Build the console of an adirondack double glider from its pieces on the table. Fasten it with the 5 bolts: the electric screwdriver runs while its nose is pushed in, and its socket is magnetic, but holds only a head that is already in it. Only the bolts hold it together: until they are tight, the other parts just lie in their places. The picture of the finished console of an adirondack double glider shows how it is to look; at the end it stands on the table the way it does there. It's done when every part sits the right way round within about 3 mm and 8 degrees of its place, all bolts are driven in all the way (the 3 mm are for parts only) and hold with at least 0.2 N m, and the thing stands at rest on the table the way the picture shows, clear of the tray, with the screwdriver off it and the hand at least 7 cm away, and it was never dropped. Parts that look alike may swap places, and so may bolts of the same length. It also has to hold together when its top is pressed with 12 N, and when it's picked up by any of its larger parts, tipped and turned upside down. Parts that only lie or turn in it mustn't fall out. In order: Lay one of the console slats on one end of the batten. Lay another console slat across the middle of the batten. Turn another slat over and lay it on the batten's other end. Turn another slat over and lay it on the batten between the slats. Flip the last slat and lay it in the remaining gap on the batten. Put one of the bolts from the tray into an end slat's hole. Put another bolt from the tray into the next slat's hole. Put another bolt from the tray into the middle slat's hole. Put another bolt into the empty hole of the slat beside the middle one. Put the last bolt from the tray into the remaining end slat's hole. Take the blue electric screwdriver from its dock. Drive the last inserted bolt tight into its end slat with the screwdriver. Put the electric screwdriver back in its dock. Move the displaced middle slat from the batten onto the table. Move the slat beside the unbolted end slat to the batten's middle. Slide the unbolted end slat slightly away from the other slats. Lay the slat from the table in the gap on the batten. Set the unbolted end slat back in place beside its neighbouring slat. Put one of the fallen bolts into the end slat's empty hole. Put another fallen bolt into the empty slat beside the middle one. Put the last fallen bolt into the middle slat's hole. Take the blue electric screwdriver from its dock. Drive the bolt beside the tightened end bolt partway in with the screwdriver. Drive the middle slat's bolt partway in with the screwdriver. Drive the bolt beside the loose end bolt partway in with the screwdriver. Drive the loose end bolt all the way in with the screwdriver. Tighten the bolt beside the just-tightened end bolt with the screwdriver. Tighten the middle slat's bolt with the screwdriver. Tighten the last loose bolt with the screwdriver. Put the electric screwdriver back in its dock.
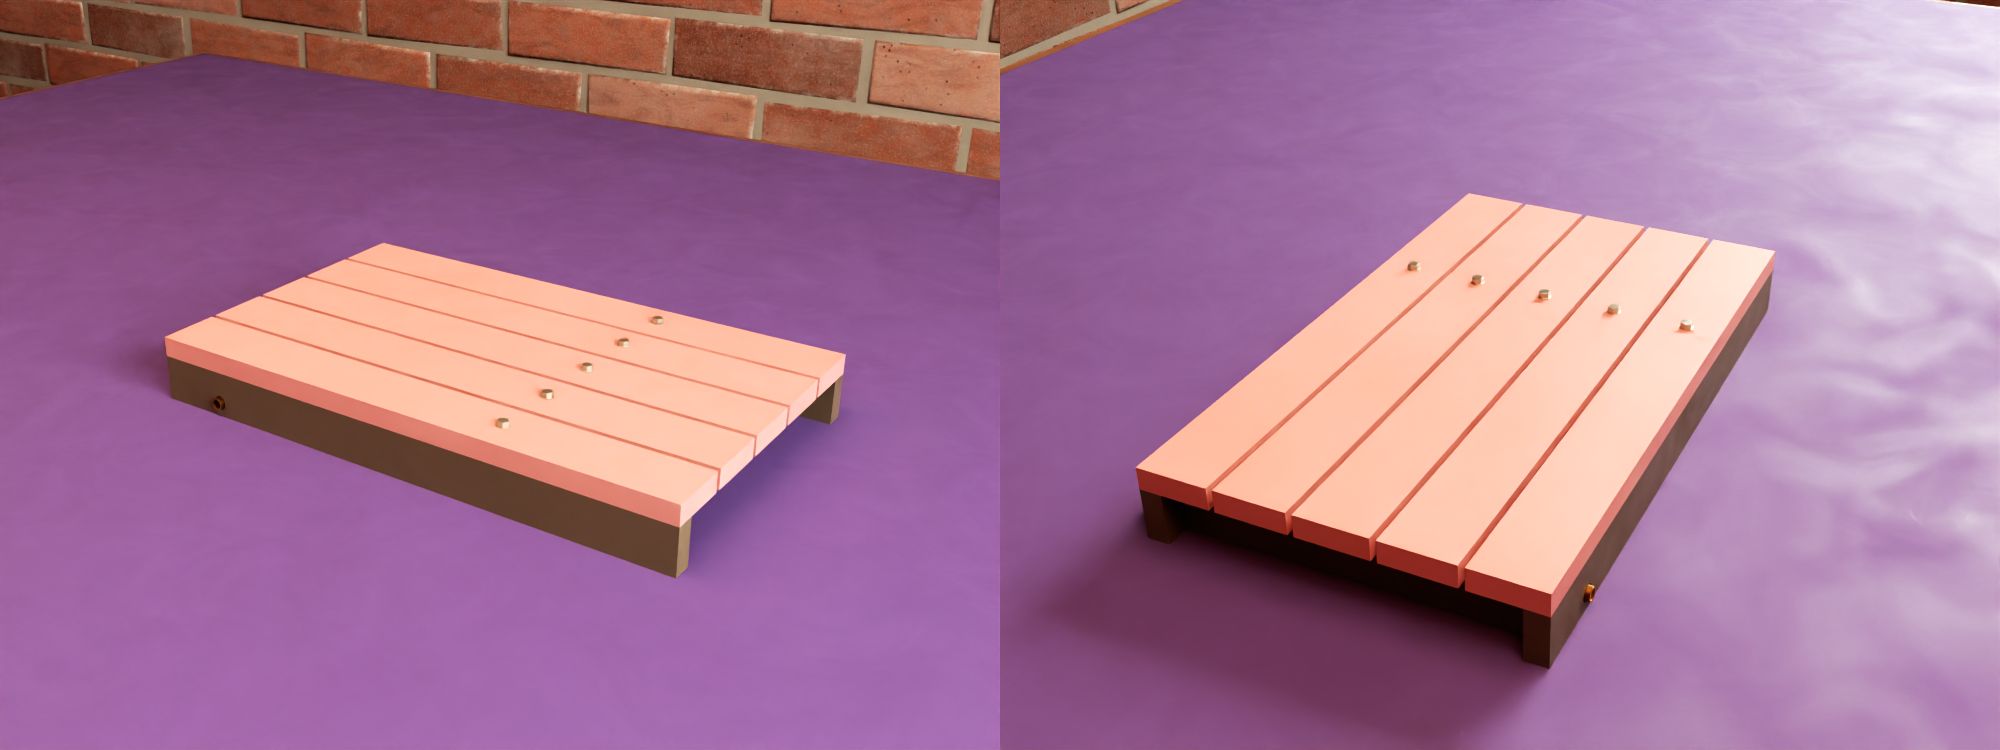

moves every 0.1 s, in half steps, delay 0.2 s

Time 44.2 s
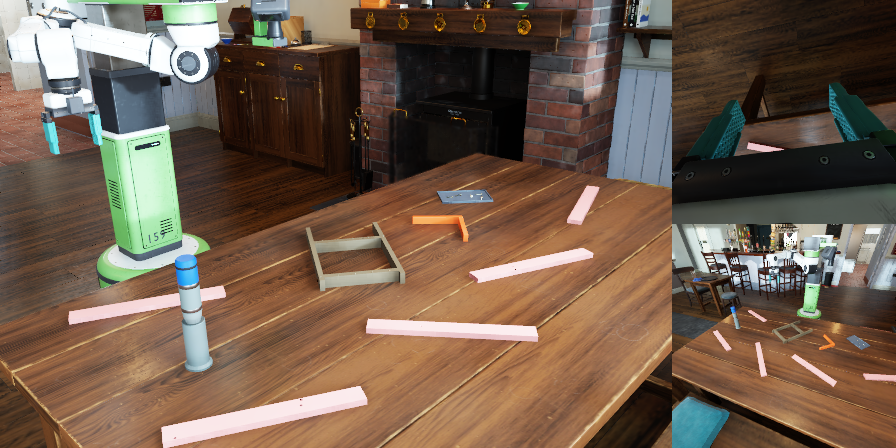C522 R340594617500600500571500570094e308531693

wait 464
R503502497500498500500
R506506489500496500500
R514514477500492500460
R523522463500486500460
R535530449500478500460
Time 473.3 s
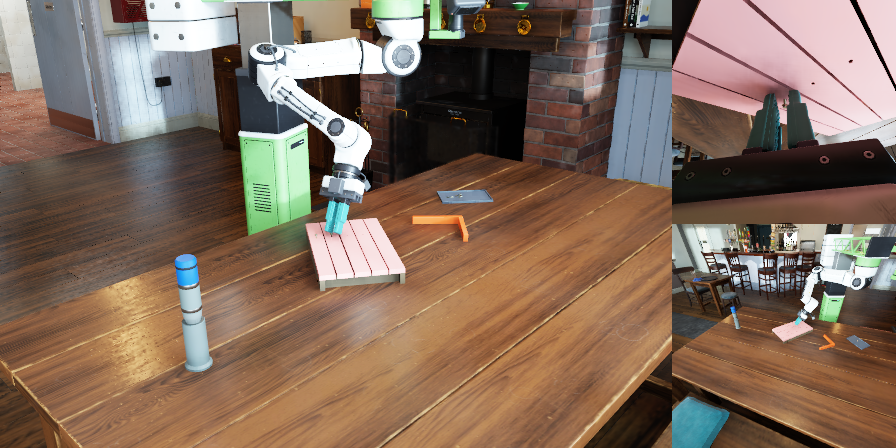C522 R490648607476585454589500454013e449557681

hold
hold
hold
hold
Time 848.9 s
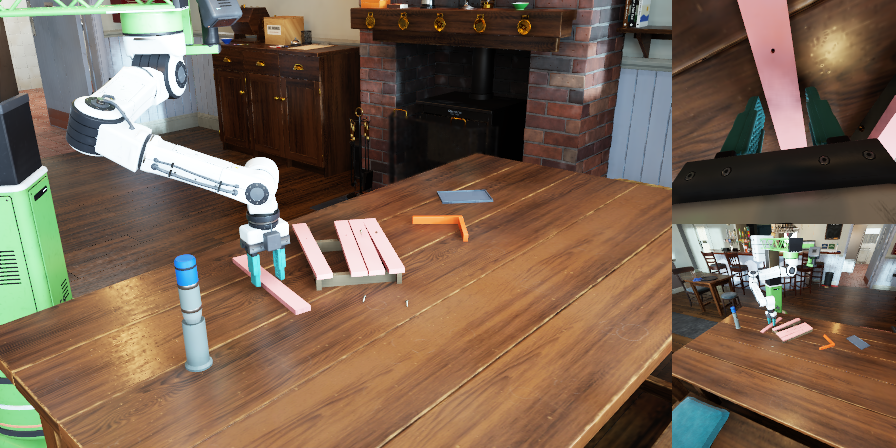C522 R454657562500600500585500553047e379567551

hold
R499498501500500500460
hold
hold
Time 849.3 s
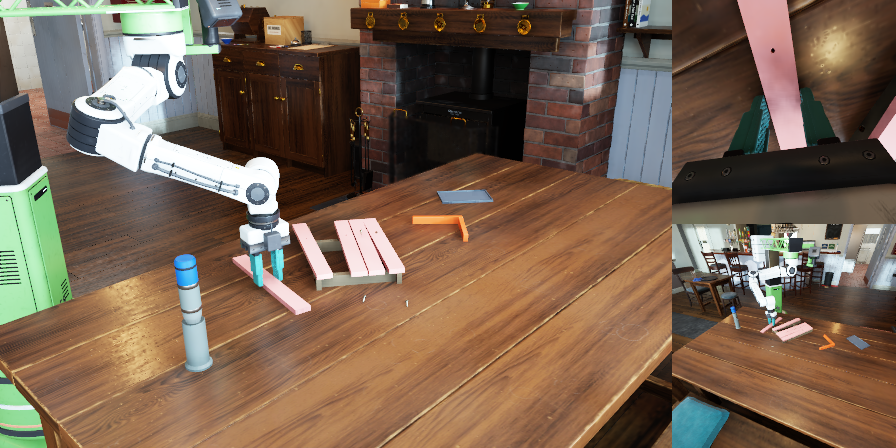C522 R454657562500600500585500553034e379567551

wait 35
R500492500
R500480500
R500464500
R503452503500502500500
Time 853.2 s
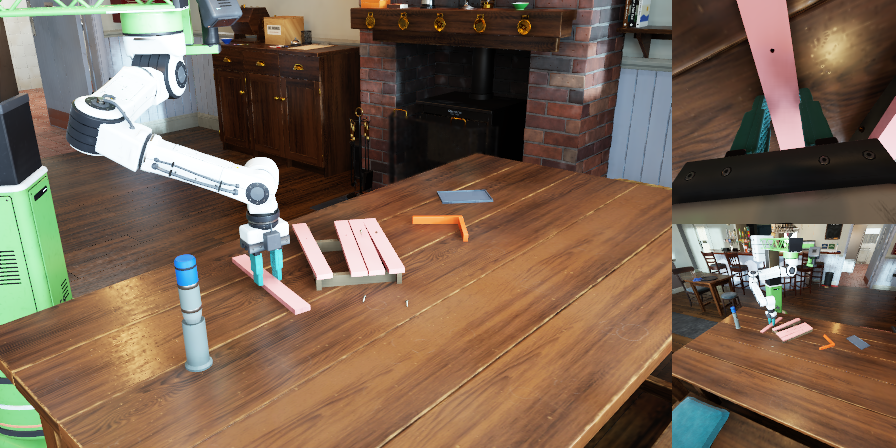C522 R454657562500600500585500553034e379566551

R512444511500504500500
R524444524500508500500e517476498
R541452536500514500500
R554464545500518500500
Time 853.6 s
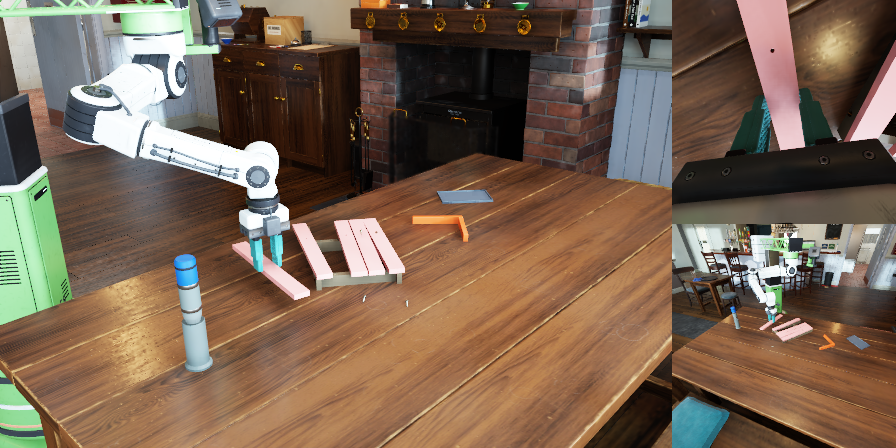C522 R455648563500600500585500552034e379560550

R564476553500522500500
R569482559500524500500
R569496562500524500500
R566504561500524500500
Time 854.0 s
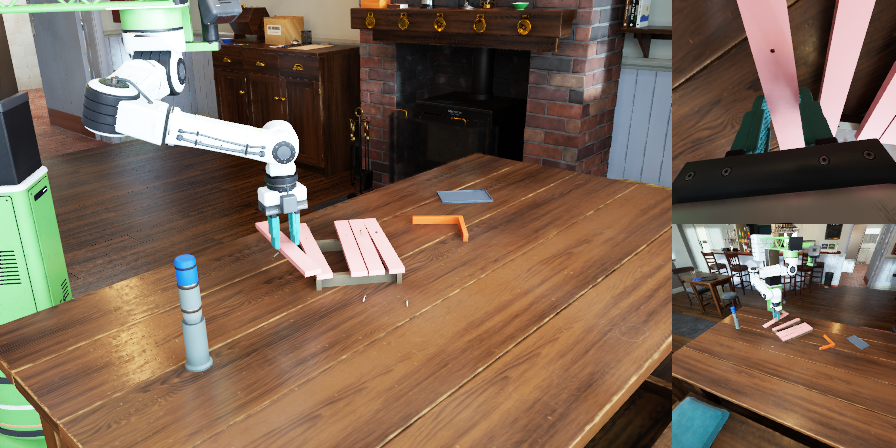C522 R466639572499600500591500540034e390558550

R564512559501524499500
R561518556500522497500
R551522548499518499500
R539520537500514500500
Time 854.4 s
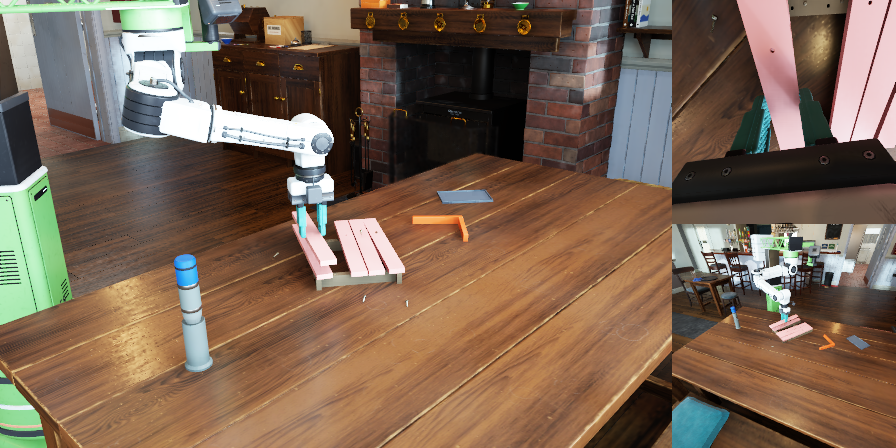C522 R480640585499600500597501523034e408560552

R526516523500508500500
R514510512
R504504504
R501500501
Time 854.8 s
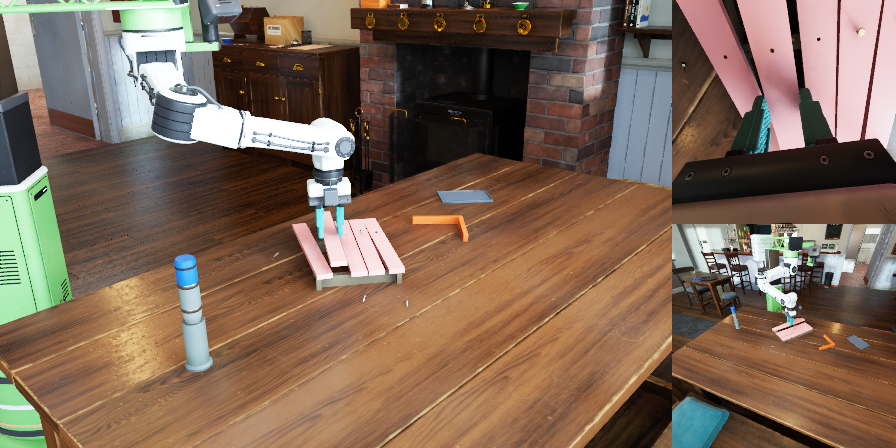C522 R489645593499600500599501513034e419564556

hold
hold
R500498500500502500500
hold
hold
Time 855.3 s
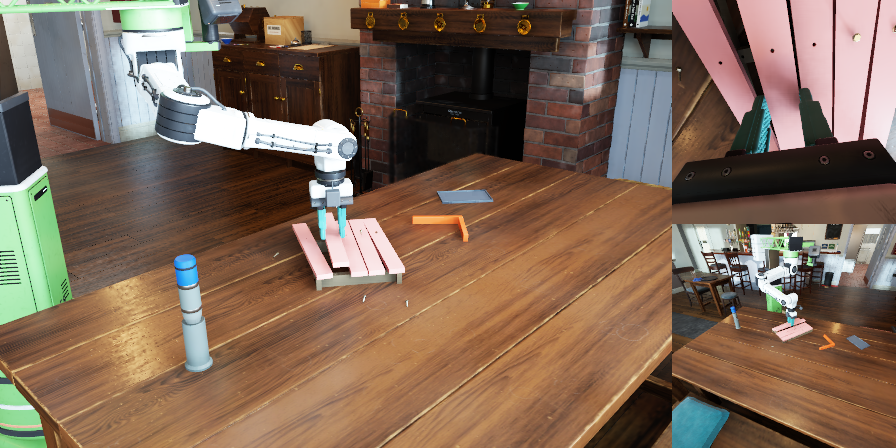C522 R490645594499600500599501512034e420564556

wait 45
R500500500
R500502497
R502504496
R500506494503498500500
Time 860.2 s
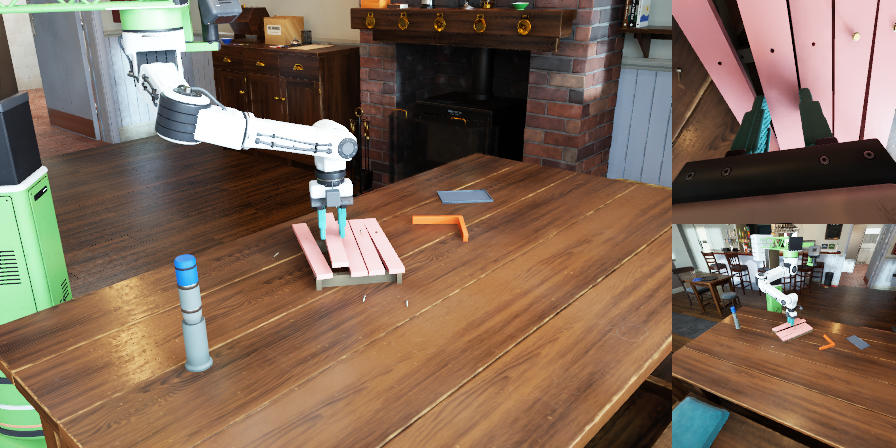C522 R490646594499600500599501512034e420564556

R499508496
R500508494
R500508497
R500510500
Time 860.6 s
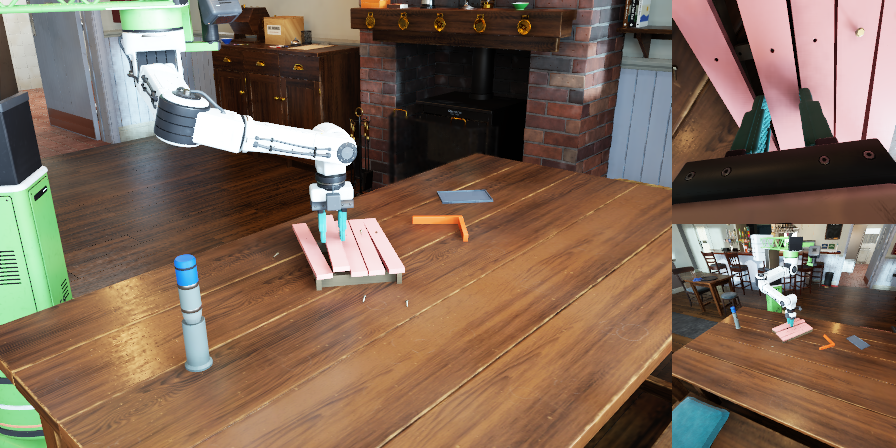C522 R490647593499600501599501512034e419566556

R500510500
R500508500
R500506500
R500504500
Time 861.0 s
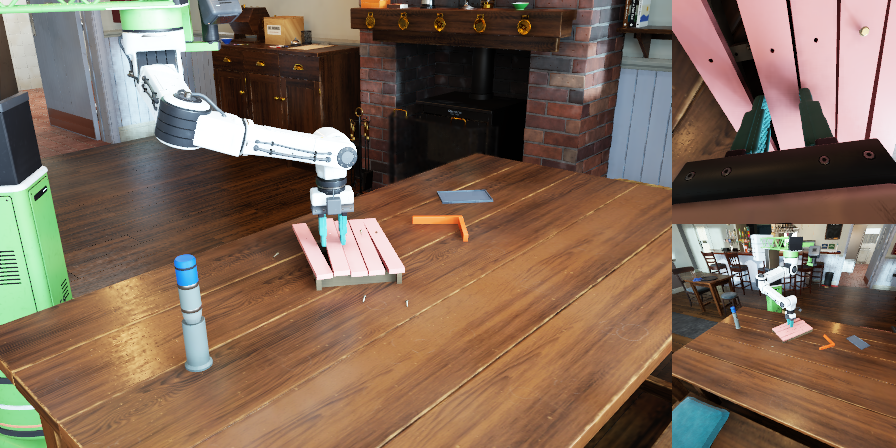C522 R490650592499600501599501512034e419567557

R500502500
R500498500
hold
hold
